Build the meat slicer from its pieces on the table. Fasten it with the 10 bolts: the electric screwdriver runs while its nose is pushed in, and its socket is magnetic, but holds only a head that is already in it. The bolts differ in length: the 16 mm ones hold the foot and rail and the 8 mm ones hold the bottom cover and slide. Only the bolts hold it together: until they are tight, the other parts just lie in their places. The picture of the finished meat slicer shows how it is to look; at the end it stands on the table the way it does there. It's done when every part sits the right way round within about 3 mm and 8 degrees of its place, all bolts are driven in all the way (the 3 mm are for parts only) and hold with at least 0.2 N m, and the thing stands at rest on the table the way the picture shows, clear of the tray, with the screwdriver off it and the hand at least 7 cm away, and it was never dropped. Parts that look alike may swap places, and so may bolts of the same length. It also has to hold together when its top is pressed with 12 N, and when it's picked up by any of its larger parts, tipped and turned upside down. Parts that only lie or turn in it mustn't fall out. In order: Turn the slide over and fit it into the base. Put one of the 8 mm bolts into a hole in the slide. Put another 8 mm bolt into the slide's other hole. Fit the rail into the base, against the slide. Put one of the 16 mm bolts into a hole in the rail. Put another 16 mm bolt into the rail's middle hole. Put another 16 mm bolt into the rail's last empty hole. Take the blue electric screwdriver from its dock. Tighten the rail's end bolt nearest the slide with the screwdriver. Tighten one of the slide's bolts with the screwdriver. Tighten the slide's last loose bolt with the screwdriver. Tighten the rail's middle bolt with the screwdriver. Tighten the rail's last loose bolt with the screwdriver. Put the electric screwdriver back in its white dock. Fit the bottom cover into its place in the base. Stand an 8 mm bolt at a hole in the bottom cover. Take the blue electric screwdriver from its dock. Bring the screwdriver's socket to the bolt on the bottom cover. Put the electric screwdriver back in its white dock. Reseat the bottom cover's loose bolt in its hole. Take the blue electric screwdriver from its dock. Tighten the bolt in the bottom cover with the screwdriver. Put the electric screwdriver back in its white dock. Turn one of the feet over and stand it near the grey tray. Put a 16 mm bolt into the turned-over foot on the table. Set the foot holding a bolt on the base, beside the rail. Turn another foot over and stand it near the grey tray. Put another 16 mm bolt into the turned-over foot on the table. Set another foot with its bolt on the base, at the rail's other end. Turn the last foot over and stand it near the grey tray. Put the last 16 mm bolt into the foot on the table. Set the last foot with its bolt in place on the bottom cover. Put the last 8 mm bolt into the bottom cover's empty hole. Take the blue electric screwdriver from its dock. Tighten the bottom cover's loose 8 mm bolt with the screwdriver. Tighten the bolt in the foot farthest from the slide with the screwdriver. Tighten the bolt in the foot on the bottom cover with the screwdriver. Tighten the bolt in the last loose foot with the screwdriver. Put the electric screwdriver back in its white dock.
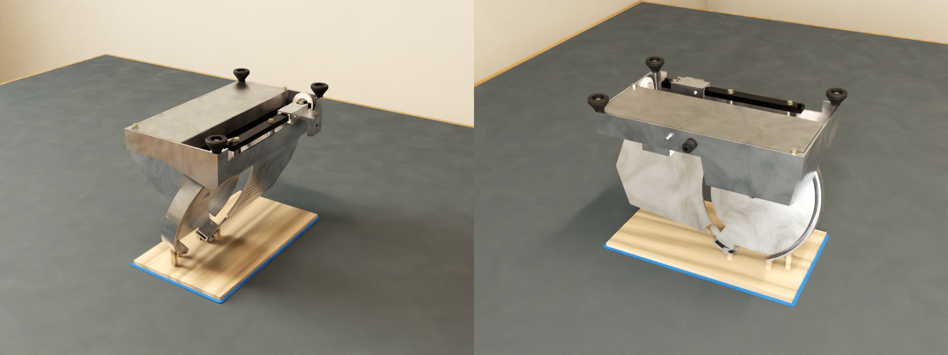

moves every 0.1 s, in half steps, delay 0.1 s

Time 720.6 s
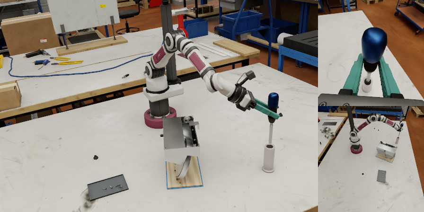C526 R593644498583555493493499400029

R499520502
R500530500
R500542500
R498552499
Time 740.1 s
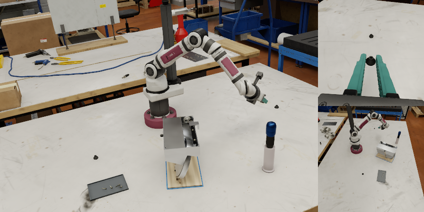C526 R603670583548563561567518428021

R423456446489512519500
R422458443488512518500
R422462439487514520500
R421464436487516520500
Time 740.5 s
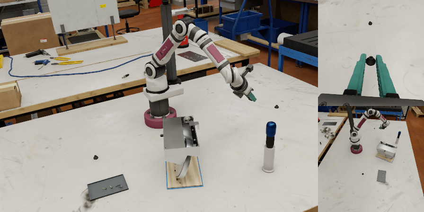C526 R586661570546573550557520420021

R419468435484518521500
R419472435484518521500
R418476434484520521500
R417476436484522521500
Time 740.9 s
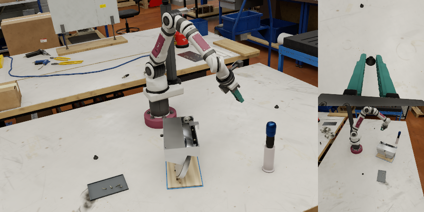C526 R569654556542584535542516411021

R414478436484522521500
R411480437486524522500
R410482439485526524500
R409482441485526524500
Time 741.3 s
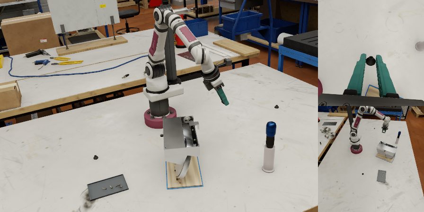C526 R550649543534592518523511403021

R407482444485526524500
R404484447485526524500
R399486451487528523500
R396488456489528524500
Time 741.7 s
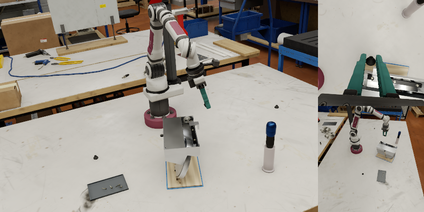C526 R533646533523597505506504400021

R393492462488528525500
R392494468490528526500
R391496474493530526500
R391498478493530526500
